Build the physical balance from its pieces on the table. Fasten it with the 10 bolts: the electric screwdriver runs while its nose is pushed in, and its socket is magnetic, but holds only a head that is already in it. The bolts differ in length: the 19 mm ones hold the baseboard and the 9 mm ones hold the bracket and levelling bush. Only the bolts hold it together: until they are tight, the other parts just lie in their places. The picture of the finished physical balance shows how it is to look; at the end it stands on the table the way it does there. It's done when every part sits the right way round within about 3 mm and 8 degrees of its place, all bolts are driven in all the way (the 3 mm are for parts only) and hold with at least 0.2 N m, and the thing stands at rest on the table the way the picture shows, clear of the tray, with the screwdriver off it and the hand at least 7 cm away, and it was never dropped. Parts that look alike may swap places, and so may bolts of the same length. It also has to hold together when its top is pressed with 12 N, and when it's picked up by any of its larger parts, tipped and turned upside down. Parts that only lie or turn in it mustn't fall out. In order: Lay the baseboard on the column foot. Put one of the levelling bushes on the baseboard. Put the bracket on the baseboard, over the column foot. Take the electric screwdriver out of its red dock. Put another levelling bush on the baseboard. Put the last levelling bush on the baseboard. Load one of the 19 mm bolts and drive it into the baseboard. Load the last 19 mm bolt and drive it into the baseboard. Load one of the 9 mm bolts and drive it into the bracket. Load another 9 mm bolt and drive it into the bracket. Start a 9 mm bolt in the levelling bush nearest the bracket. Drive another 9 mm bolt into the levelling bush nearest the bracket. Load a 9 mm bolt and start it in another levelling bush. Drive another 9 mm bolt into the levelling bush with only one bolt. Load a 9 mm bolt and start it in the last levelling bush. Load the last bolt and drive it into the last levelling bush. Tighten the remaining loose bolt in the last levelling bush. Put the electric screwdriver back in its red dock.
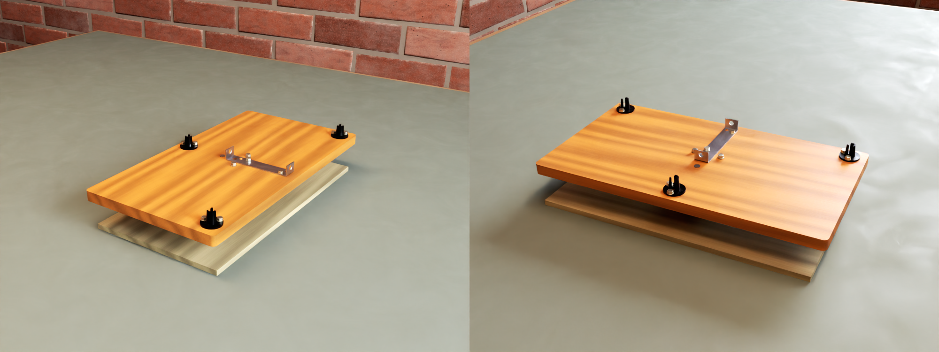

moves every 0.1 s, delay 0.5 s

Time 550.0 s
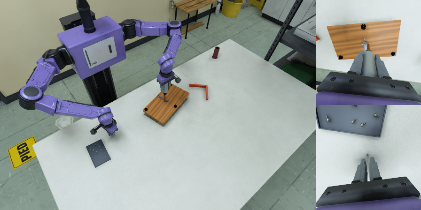C552 R435763395501600498422502562012e359667393 L516722456500600499420500440032e529670536

hold
hold
hold
hold
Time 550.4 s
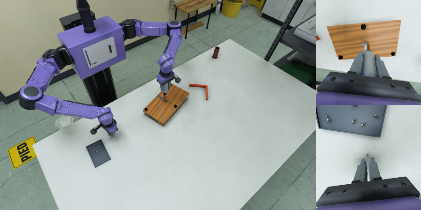C552 R435763395501600498422502562012e359667393 L516722456500600499420500440032e529670536

hold
hold
hold
hold
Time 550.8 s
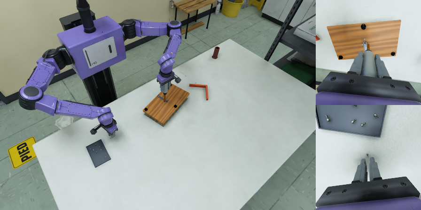C552 R435763395501600498422502562012e359667393 L516722456500600499420500440032e529670536

hold
hold
hold
hold
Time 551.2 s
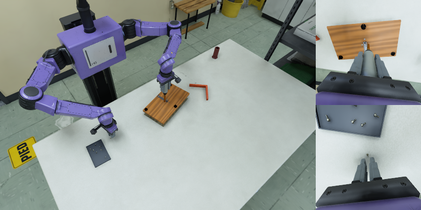C552 R435763395501600498422502562012e359667393 L516722456500600499420500440032e529670536

hold
hold
hold
hold
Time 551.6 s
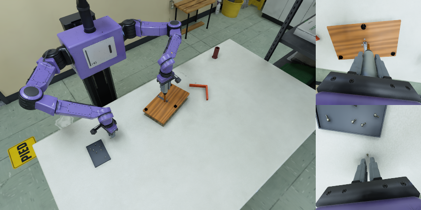C552 R435763395501600498422502562012e359667393 L516722456500600499420500440032e529670536

hold
hold
hold
R500502500500503500500e499504499 L500501500
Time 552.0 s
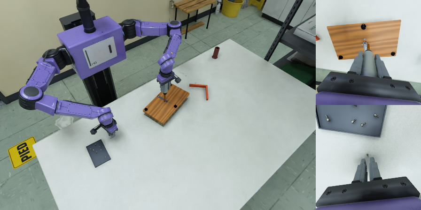C552 R435763395501600498422502562012e359667393 L516722456500600499420500440032e529670536

R501504499500509500500 L500503500e500502501
R501507498500514500500e503503500 L500504500
R501508499500517500500
R502506499500514500500 L500502500
